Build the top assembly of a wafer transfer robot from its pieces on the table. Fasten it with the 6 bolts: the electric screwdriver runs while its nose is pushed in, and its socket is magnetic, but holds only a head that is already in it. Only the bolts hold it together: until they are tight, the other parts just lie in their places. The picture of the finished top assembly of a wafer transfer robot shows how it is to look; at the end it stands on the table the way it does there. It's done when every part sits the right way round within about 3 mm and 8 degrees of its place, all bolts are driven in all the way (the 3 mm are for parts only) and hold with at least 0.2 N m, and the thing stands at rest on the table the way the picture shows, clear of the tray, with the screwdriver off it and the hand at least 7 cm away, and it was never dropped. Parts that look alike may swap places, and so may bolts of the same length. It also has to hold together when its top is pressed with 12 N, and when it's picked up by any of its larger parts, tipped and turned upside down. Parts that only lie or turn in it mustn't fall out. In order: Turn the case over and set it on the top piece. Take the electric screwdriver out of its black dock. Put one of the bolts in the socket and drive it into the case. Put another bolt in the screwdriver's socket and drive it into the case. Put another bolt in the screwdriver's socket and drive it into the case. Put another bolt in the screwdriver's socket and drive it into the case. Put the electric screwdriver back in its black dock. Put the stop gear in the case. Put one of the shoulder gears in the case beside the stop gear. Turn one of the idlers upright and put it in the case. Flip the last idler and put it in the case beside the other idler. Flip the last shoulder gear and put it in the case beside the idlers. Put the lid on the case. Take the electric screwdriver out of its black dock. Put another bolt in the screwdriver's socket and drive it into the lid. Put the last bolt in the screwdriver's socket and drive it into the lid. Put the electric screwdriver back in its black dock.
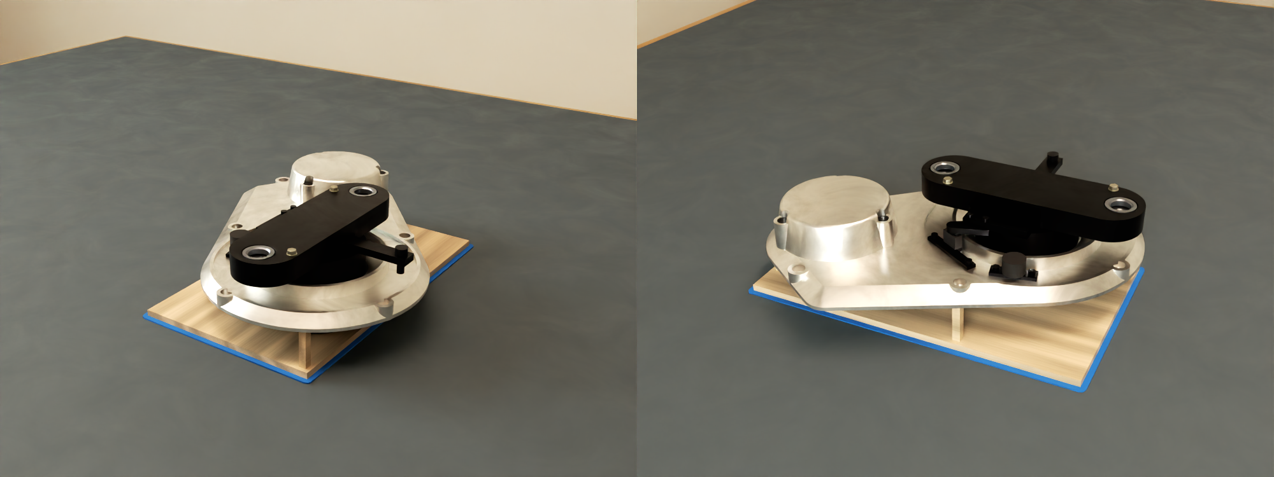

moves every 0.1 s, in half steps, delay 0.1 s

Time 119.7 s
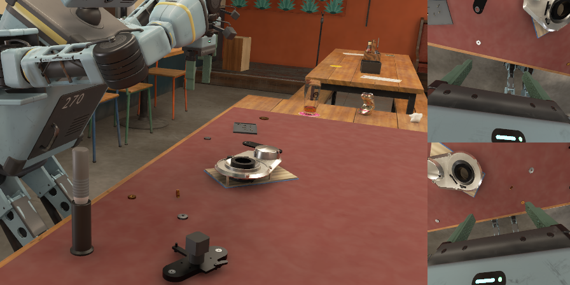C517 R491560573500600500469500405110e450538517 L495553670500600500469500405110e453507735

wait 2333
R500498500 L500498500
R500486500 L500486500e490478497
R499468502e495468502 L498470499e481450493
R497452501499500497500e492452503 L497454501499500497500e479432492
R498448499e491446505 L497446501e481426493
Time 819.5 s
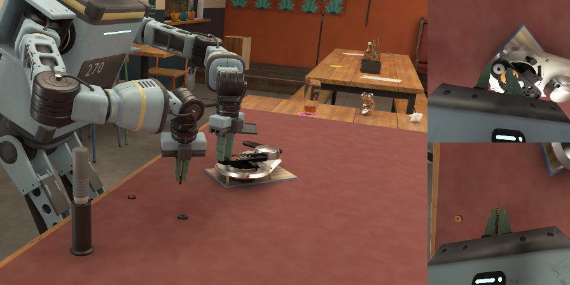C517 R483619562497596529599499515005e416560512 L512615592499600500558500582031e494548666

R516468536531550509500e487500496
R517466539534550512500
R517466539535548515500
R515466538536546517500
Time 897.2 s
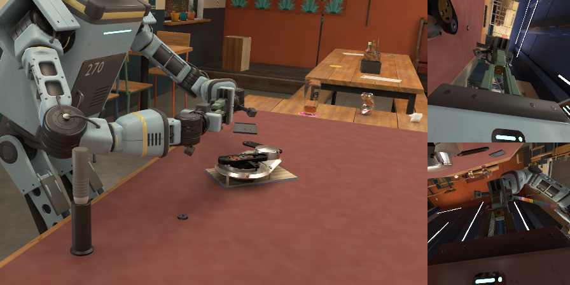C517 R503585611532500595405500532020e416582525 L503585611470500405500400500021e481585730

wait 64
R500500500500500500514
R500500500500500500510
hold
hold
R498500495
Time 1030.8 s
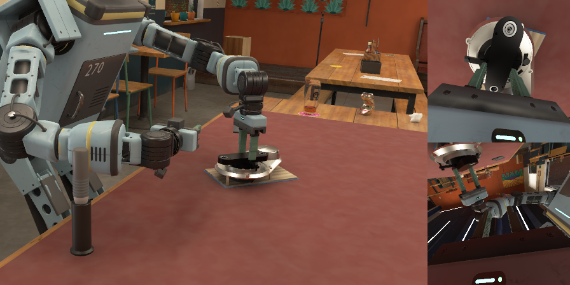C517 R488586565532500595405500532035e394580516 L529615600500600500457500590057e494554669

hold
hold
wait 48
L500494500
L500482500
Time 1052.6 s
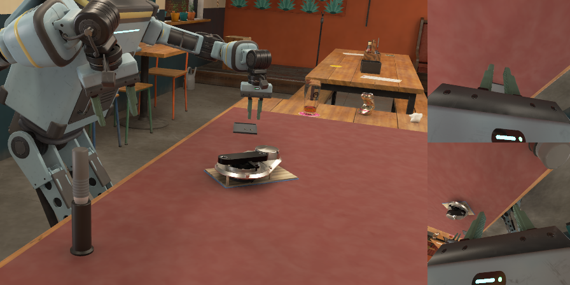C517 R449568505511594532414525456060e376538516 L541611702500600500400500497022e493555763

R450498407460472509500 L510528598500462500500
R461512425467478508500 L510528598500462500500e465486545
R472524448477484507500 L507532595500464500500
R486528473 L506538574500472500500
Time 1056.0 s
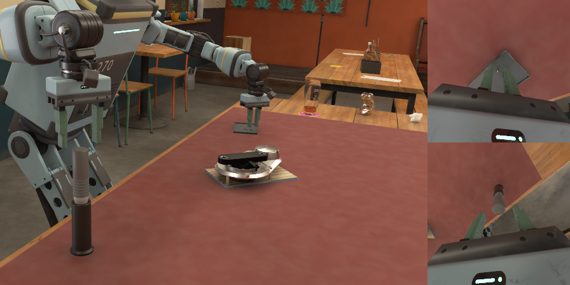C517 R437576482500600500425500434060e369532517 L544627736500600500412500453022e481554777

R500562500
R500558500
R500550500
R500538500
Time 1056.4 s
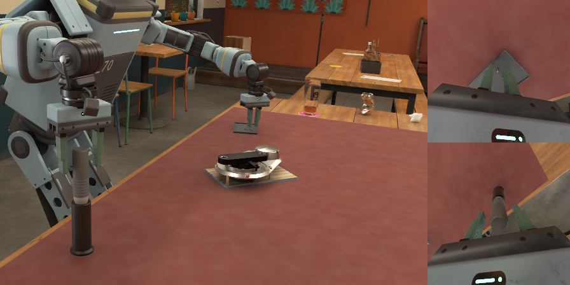C517 R437591482500600500425500433060e368533517 L544627736500600500412500453022e481554777

R500526500
hold
hold
R500500500500500500460
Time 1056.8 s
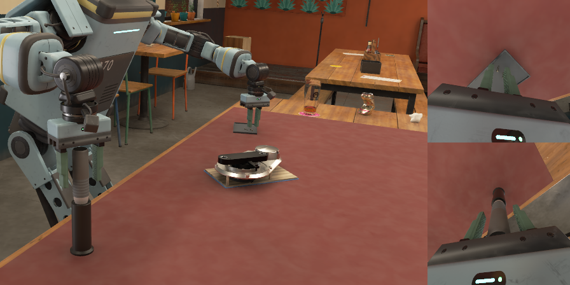C517 R437595482500600500425500433060e368533517 L544627736500600500412500453022e481554777

R500500500500500500460
R500500500500500500460
R500500500500500500460
R500500500500500500490
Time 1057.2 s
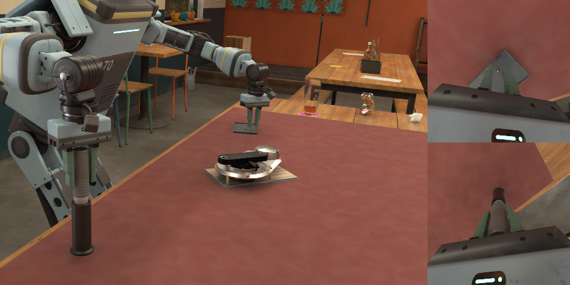C517 R437595482500600500425500434031e368533517 L544627736500600500412500453022e481554777

R500500500500500500490
R500500500500500500490
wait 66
L500500500500500500489
L500502500500498500500
L500506500500496500500
L500510500500494500500
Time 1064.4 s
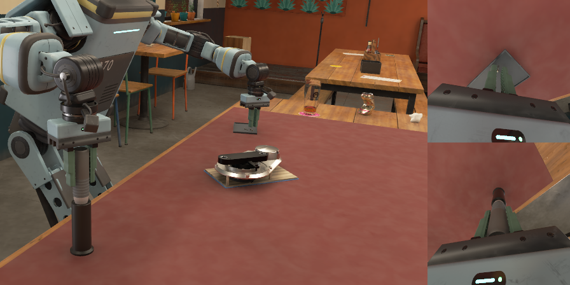C517 R437595482500600500425500434031e368533517 L544628736500600500412500452011e481555777

L502510501500494500500
L502510501500494500500
L500510500
L500510500500498500500
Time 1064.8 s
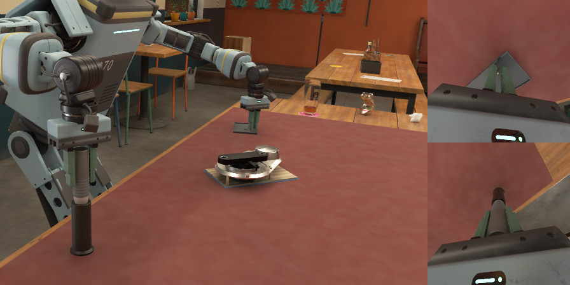C517 R437595482500600500425500434031e368533517 L544630736500600500415500448011e481555777

L500508500
L498508499
L498508499
L500500500
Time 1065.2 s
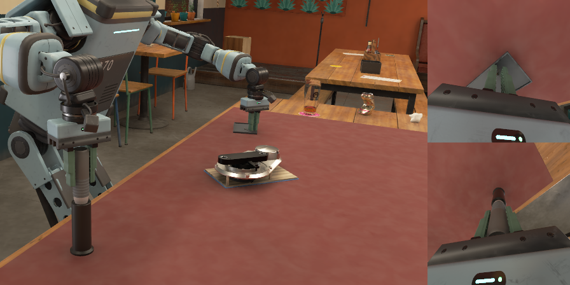C517 R437595482500600500425500434031e368533517 L544631736500600500415501448011e481556776

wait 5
L500500500500500500496
L498498499
hold
hold
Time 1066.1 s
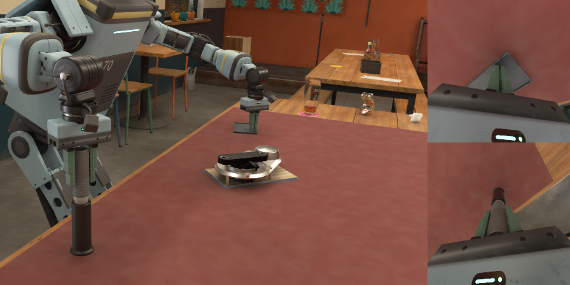C517 R437595482500600500425500434031e368533517 L544631736500600500415500448004e481556776

L501500503
L497500505
L497500505
L497500505
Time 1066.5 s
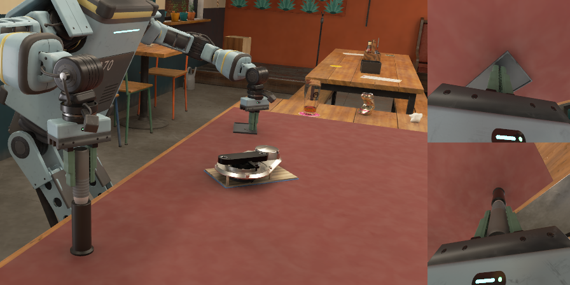C517 R437595482500600500425500434031e368533517 L544631737500600500415500448004e481556777

L497500505
L496500503
hold
L499500502
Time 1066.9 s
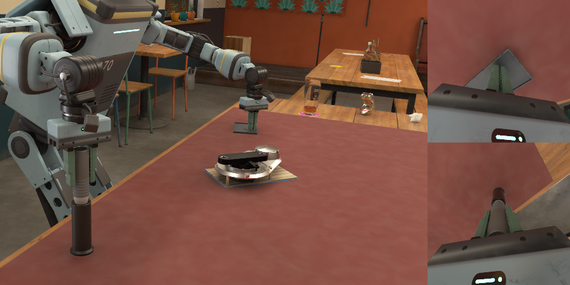C517 R437595482500600500425500434031e368533517 L543631738500600500415500448004e480555778

hold
hold
hold
hold
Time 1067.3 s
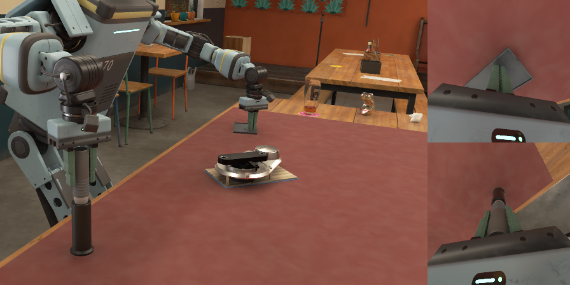C517 R437595482500600500425500434031e368533517 L543631738500600500415500448004e480555778

hold
L500504500
L500506500
L500508500
L500508500
L500508500
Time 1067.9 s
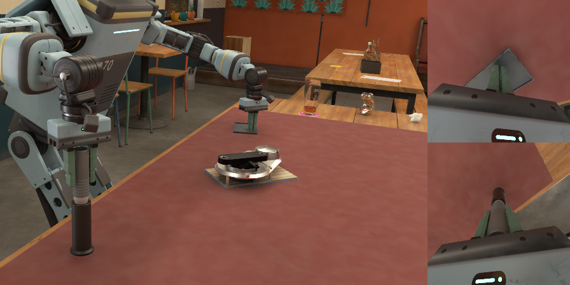C517 R437595482500600500425500434031e368533517 L543632738500600500415500448004e480556777

L500500500
hold
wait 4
L500500500500500500495
hold
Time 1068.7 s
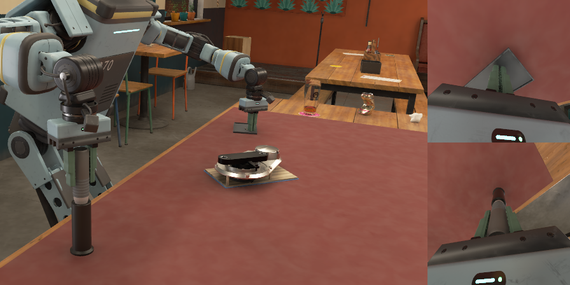C517 R437595482500600500425500434031e368533517 L543632738500600500415500448004e480556777

hold
hold
hold
hold
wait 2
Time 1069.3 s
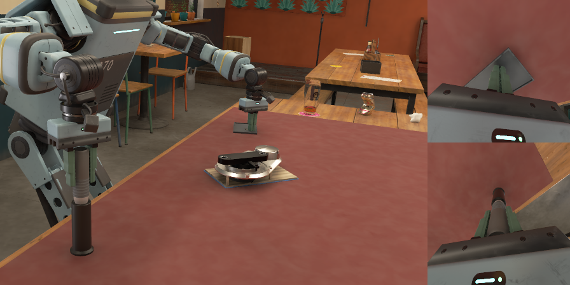C517 R437595482500600500425500434031e368533517 L543632738500600500415500448002e480556777

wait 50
R500494500
R500476500
R500452500
R500430500
R502418501
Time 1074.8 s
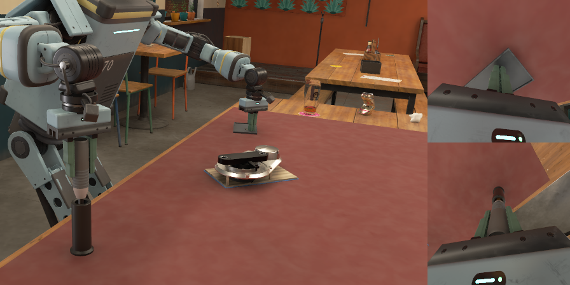C517 R437589482500600500425500433031e368532517 L543632738500600500415500448002e480556777

R500414500
R500414500
R503414504
R507424512
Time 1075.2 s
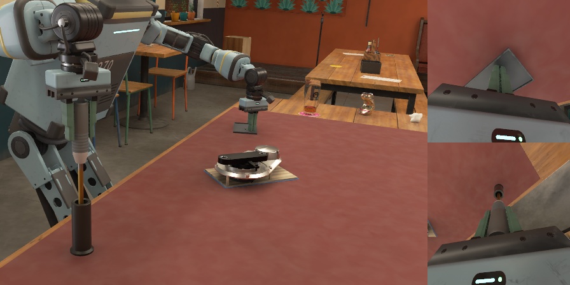C517 R437570482500600500425500433031e370533517 L543632738500600500415500448002e480556777

R516446528
R522468542e520508496
R527474553e514494498 L500498500
R536476568e514488498 L501486498
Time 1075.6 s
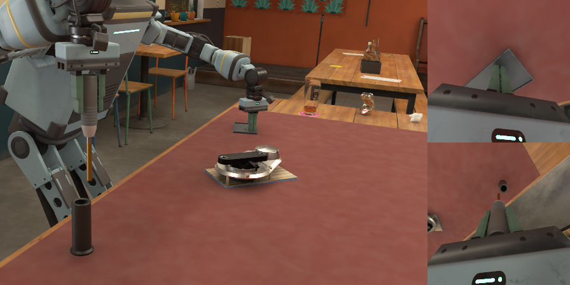C517 R441558491500600500425500434031e376536516 L543632738500600500415500448002e480556777

R546480584e521484497 L501472494498498499500
R551484591e531488495 L493464477492488503500
R550480589e538486496 L487454458486474506500
R548480588e544486497 L480460435479460512500
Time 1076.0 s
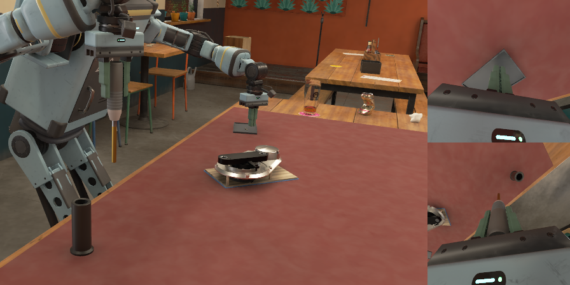C517 R450555507500600499425500434031e380533515 L542625734499600496419497442002e480553778

R549480591e549484499 L479464419472452516500
R551484591e557486501 L475470410472450522500
R551484591e561480503 L477464411473448523500
R549486591e559472506 L474468412474450525500
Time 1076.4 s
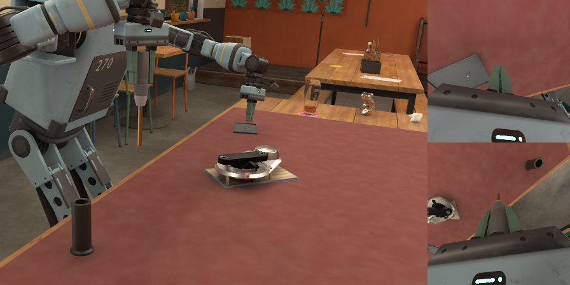C517 R461551527500600500425500434031e391530515 L537617716492597475446475420002e481553777

R547482592e559464511 L476462413474452527500
R549486592e559458515 L477464414474452530500e508514488
R549496591e565464518 L474474412476454535500
R549492591e568466524 L474472412477456538500
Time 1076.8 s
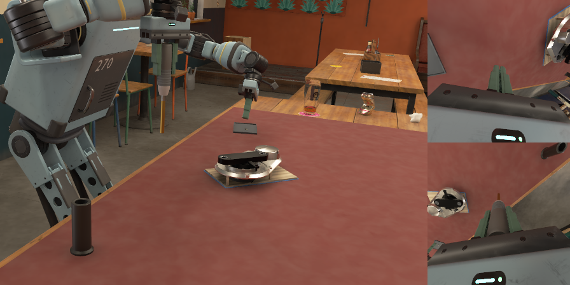C517 R472549547500600500425499434031e405522517 L532611697484587454486452414002e483556774

R549486591e567460530 L480464413478456536500e511518483
R548500590 L474480412480460541500
R548504590 L470486410480462546500
R551490591e574474545 L481470411481462544500
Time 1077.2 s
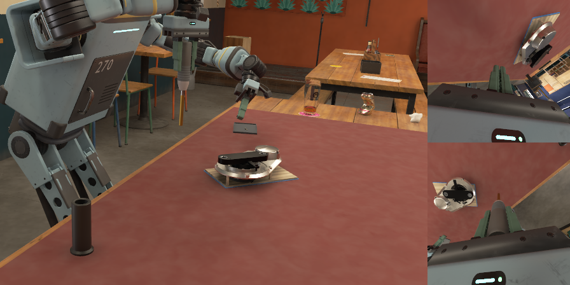C517 R483548567500600500425500434031e421516524 L527604677478572435529441425002e485561770

R551502591 L474484412481466549500e512526470
R549502591e571484555 L475484410483468549500
R549506591 L472488411484472552500e511540463
R551496591e564482565 L477480411482474551500
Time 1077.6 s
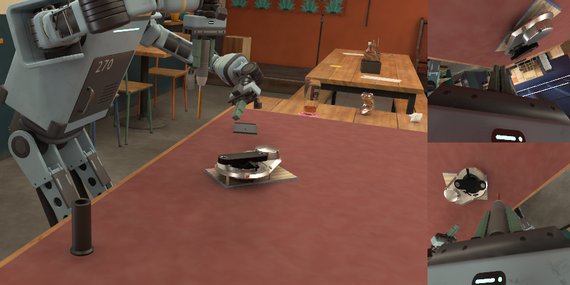C517 R494548588500600500425500434031e438513535 L521599657473553420567450445002e488567763

R548510590 L473494414485476555500
R549498591 L478484412485478555500
R546512584 L475496414486484556500e505550449
R539518570e539500561 L478490416486486551500
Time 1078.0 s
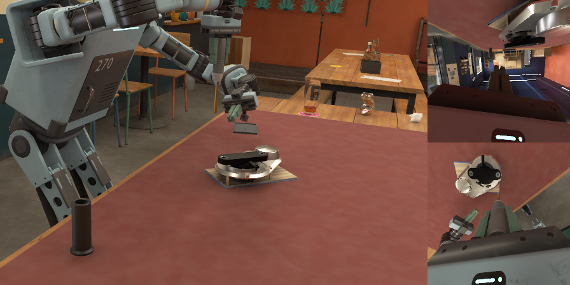C517 R505549608500600500425500434031e452510551 L516597638470531410590479463002e489575752

R527526549 L479492423489490541500
R513522524 L481494438493496523500
R502524505 L484504455
L486506469
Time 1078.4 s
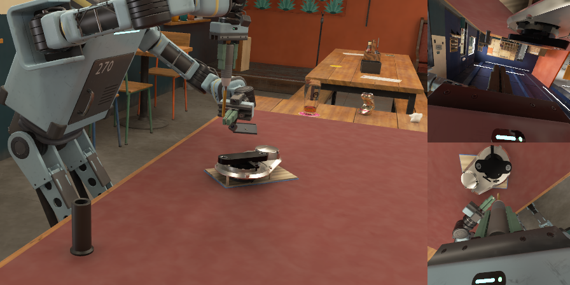C517 R510554617500600500425500434031e459511561 L512596622469517406595500469002e490583741

R500502500 L492504480
L495502491
hold
L500500500
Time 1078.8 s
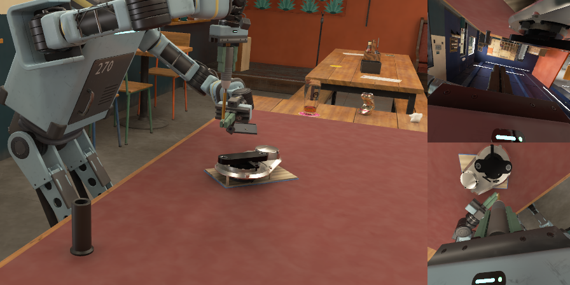C517 R510556617500600500425500434031e459512560 L510597618469517406595500469002e490584737

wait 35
L499498497
L497496492
L495494491
L497492492
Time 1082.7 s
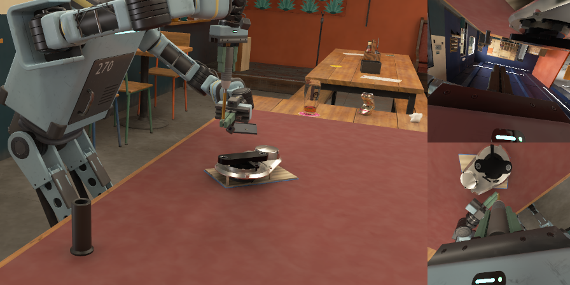C517 R510556617500600500425500434031e459512560 L510596617469517406595500468002e490584737

L498492495
L499490497
L500490500
L500488500
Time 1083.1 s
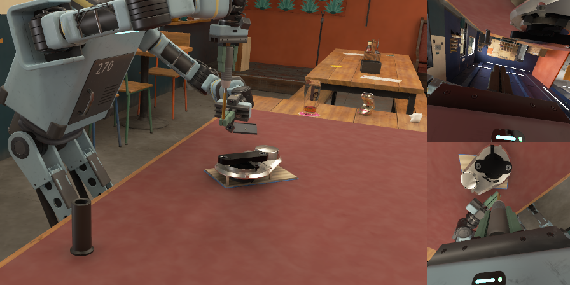C517 R510555617500600500425500434031e459512560 L510595617469518407595500469002e491583736

L500488500
L500486500
L500488500
L498490499
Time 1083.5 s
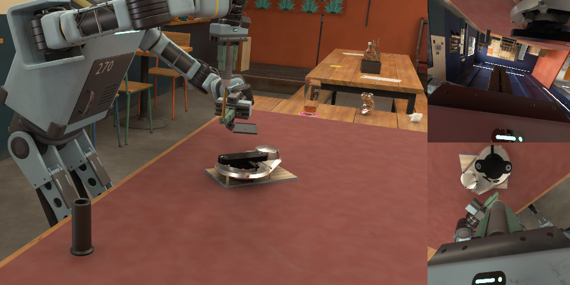C517 R510555617500600500425500433031e459512560 L510593617469518407595500468002e492582737

hold
hold
L500494500
hold
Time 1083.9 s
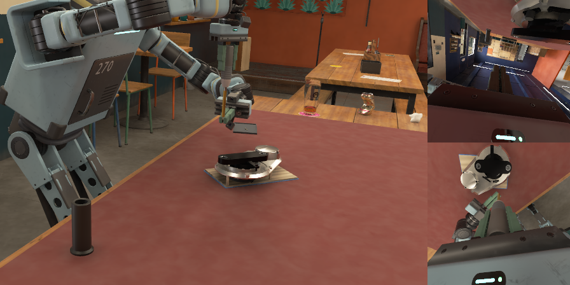C517 R510554617500600500425500433031e459512560 L510593617469518407595500469002e492582737

L500502500
L498510499
L498508499
hold
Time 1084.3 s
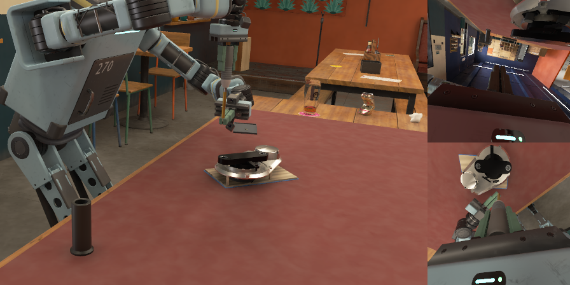C517 R510555617500600500425500434031e459512560 L510594617469517406595500469002e491583737

hold
L500500500
hold
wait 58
L500500500500498500514
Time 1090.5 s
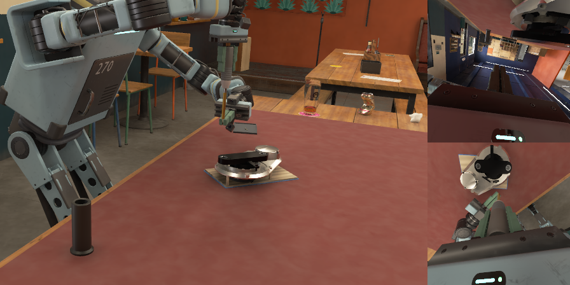C517 R510555617500600500425500433031e459512560 L510594617469517407595500469002e491583736

L498500499500498500509
hold
L500502500
L504500506
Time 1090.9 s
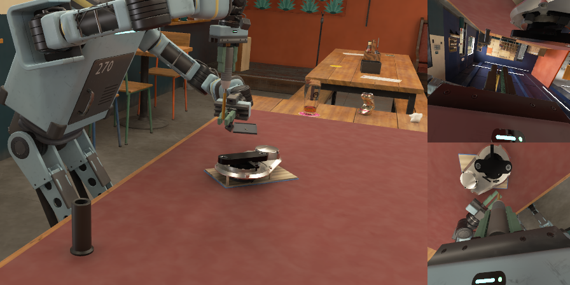C517 R510556617500600500425500433031e459513560 L509594616470517406595500469011e491583737

L506498519e498492513
R502498492 L511498537500502496511
R506500474 L516500559505504485500
R510506452 L520504578509506471500
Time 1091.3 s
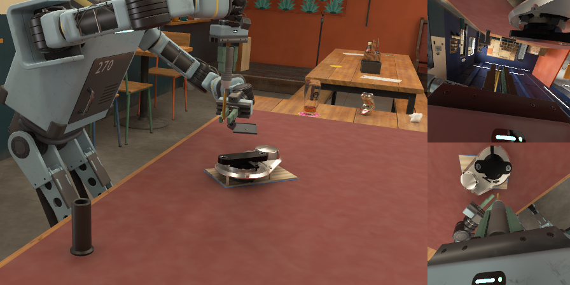C517 R510556614500600500425500433031e458513559 L512594624469520407595496468022e490581742

R513510431 L524506594514510453500
R518520417 L524512603518516444500e500448569
R520530414 L525514603519522443500
R517536424 L525514603521524443500
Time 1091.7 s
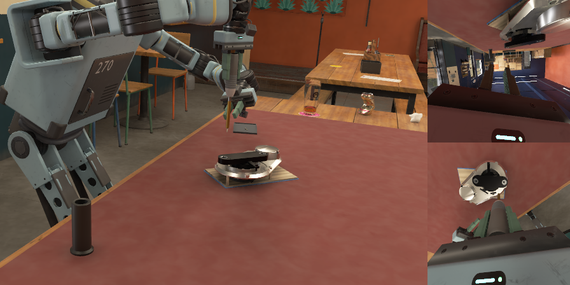C517 R514560597500600500425500434031e454517550 L517596646472543414583465456022e490571757

R511540445 L524514603522528446500
R505538467 L523516604522530446500
R503530486e495510491 L523518604523534449500e488458543
R502522496 L525522605524536451500
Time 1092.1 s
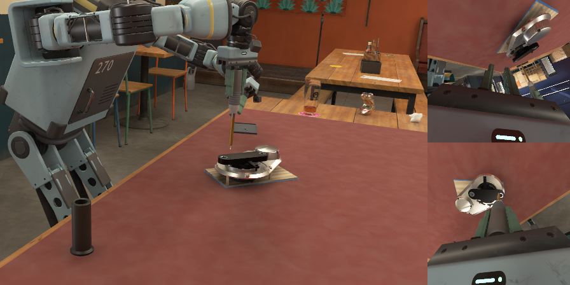C517 R516568589500600500425500434031e452521547 L522599666477564427556447436022e487564766

R500516500 L525526605524540454500
R500512500 L526528606525542457500
L528530607526544459500
L526532606527546462500
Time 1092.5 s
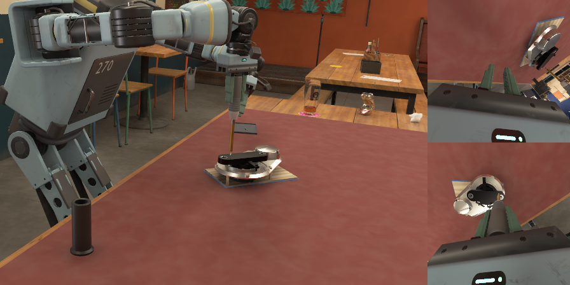C517 R516572589500600500425500434031e452522546 L528606693484585450508451413022e483556775

L525534603527546467500e486478520
L525536603528548469500
L525538603529550472500
L524540603532552475500
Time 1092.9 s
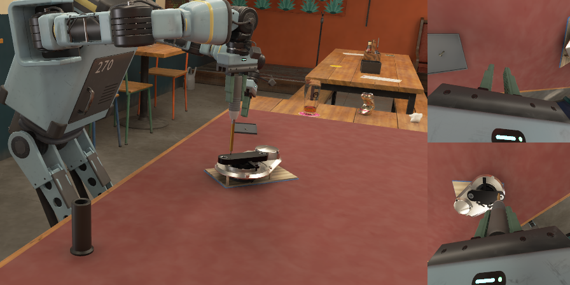C517 R516572589500600500425500434031e452522546 L534614716491596474466473410022e480552779

L525536603533552478500
L524536592530548484500
L518542569523536489500
L510542543514522494500
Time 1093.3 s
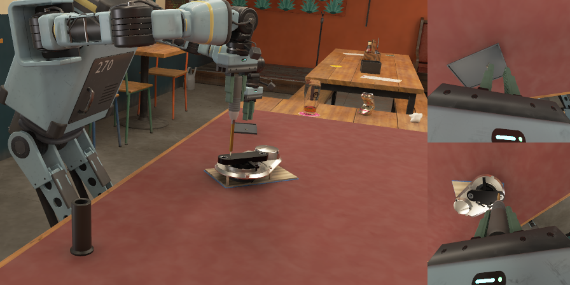C517 R516572589500600500425500434031e452522546 L538621734498600495436495423022e478552781

L505534518506510496500
L501522503503502499500
L500510500
hold
